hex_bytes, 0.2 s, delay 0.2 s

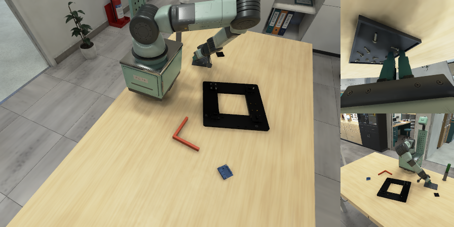R 159 722 1014, -33 76 56, -86 0 -50, 12. Camera 743, -1 79 61, 100 1 0

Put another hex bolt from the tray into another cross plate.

800800800800800800EF8
